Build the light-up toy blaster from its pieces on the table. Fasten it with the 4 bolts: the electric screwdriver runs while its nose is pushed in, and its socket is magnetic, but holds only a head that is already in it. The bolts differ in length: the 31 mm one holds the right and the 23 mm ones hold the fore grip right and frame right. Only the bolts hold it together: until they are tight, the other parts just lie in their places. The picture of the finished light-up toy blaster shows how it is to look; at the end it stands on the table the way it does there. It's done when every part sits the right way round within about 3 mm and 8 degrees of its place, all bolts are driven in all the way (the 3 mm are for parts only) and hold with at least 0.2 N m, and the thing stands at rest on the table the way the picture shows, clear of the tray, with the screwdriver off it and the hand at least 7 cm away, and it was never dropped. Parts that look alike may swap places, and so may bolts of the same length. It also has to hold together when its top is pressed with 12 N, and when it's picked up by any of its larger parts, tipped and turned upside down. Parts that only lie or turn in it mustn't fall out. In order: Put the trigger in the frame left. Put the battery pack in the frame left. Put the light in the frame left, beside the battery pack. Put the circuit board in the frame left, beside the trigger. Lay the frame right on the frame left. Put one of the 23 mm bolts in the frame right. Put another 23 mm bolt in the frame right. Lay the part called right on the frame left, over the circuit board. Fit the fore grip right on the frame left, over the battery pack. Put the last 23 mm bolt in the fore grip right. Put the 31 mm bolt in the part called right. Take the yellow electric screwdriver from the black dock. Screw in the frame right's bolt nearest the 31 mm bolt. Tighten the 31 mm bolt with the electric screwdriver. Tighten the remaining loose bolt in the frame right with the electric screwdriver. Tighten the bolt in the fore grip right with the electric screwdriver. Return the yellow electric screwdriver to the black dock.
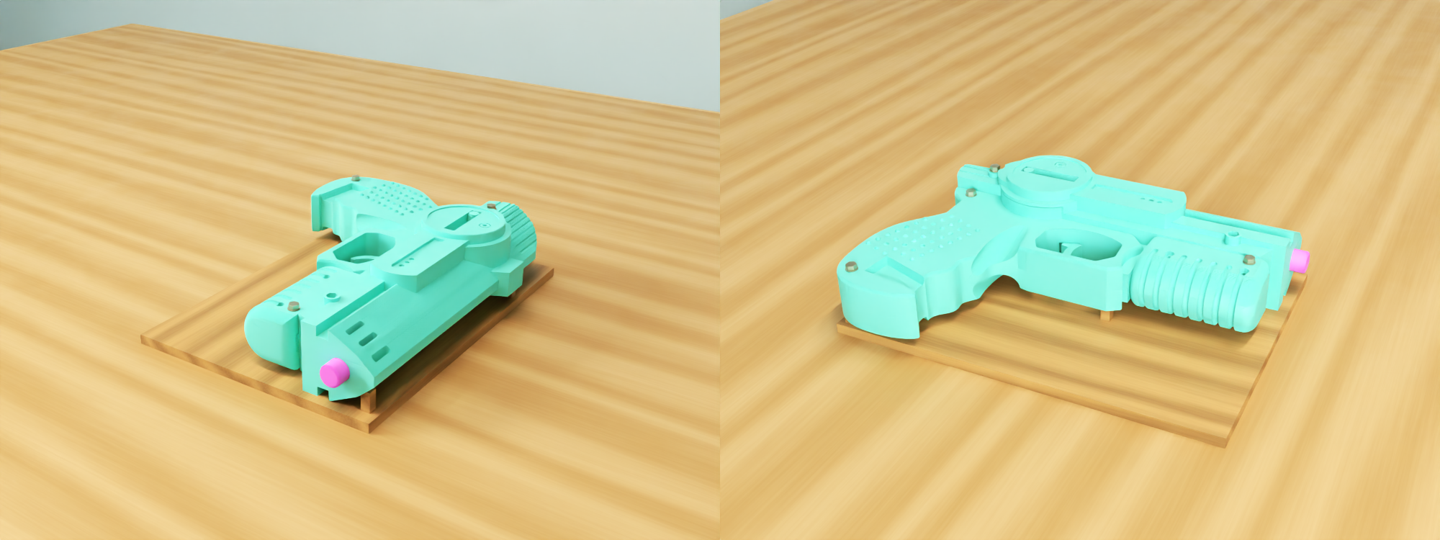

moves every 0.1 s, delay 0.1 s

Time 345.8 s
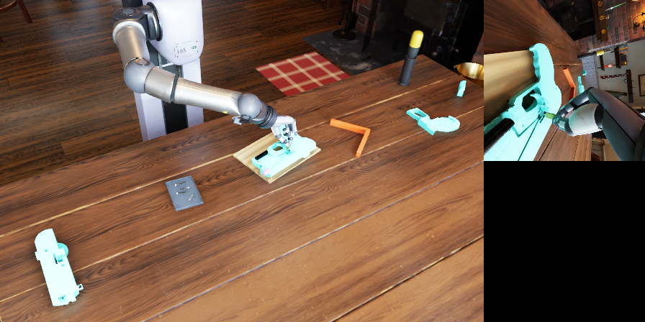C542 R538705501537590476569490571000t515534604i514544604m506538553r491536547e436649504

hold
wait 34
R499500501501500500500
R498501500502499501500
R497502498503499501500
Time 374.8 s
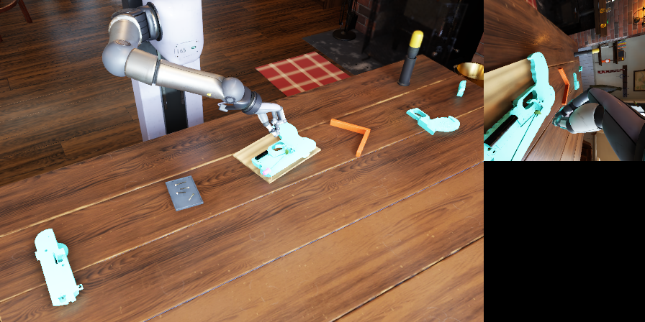C542 R528695501535589471575492565000t513534605i514543606m505536562r491534555e425635503

R490510497514508515500t502515494i503484493
R491510497514508514500m500500497r500500498
R491510496514507513500m500500497r500500498
R492509497512506511500t503514495r500500498
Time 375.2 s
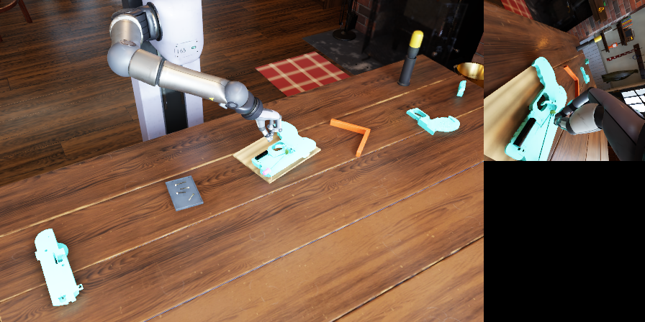C542 R524699501516597485583495556000t511535604i514542605m505536559r491534552e428635503

R493507498510505510500m500500497r500500498
R495505499508504508500r500500498
R496504499506503506500m500500498r500501498
R498503500504502504500m500500498r500501498
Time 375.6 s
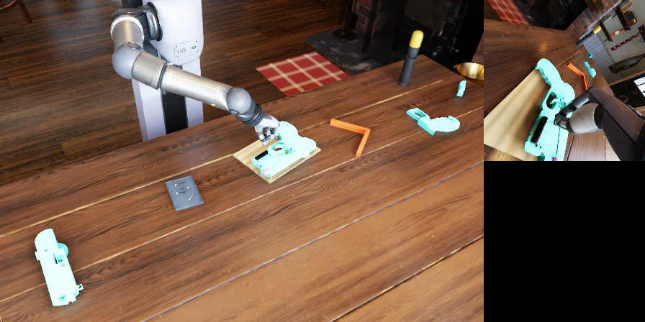C542 R521702500504600496586498551000t511535604i514541605m505536555r491534550e431637504

Rm500501498r500501498
R500500501501501501500
R500499501m500501499r500501499
Rr500501499
